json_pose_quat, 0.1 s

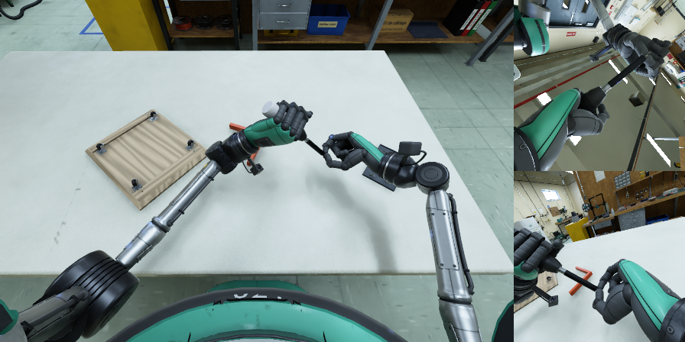R 440 -161 125, 8 83 -55, 100 -5 7, 0, tips 18 41 106, 19 53 107, 7 45 63, -10 43 56, -22 42 51. L 487 -97 254, 72 -56 41, 69 61 -39, 0, tips 35 -64 102, 20 -38 67, 5 -36 67, -9 -33 63, -22 -31 60. Base. Head 0 52. Camera 112 0 562, 54 0 -84, 0 -100 0
{"right": {"position": [0.440, -0.161, 0.125], "rotation": [0.304, -0.624, -0.619, -0.367], "gripper": 0.000, "thumb": [0.018, 0.041, 0.106], "index": [0.019, 0.053, 0.107], "middle": [0.007, 0.045, 0.063], "ring": [-0.010, 0.043, 0.056], "little": [-0.022, 0.042, 0.051]}, "left": {"position": [0.487, -0.097, 0.254], "rotation": [0.716, 0.060, 0.538, -0.440], "gripper": 0.000, "thumb": [0.035, -0.064, 0.102], "index": [0.020, -0.038, 0.067], "middle": [0.005, -0.036, 0.067], "ring": [-0.009, -0.033, 0.063], "little": [-0.022, -0.031, 0.060]}, "base": [0.000, 0.000, 0.000], "head": [0.001, 0.908]}

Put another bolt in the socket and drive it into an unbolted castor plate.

{"right": {"thumb": [0.019, 0.047, 0.102], "index": [0.019, 0.049, 0.105], "middle": [0.007, 0.045, 0.064], "little": [-0.021, 0.042, 0.052]}, "left": {"position": [0.492, -0.091, 0.248], "rotation": [0.708, -0.001, 0.583, -0.398], "thumb": [0.035, -0.066, 0.102], "index": [0.020, -0.046, 0.056], "middle": [0.005, -0.044, 0.061], "ring": [-0.010, -0.042, 0.056], "little": [-0.022, -0.039, 0.049]}, "head": [0.003, 0.908]}
